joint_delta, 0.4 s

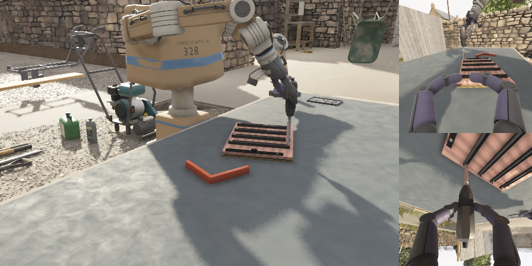R joints 102 30 -91 71 -62 13 -8, 572 -160 938, 31 46 -83, -82 57 1, 22, tips 0 -19 145, 0 20 145. L joints 60 56 -110 103 33 23 151, 422 132 870, 43 -90 0, -90 -43 0, 12, tips 0 15 130, 0 -14 130. Torso joints 416. Base. Camera 1011 -1168 1196, -58 74 -33, 79 62 0

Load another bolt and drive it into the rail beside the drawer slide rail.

R496501500504503496501485t500531484i500455471 L500500500500500500500501t500500500i500500500 B500500500
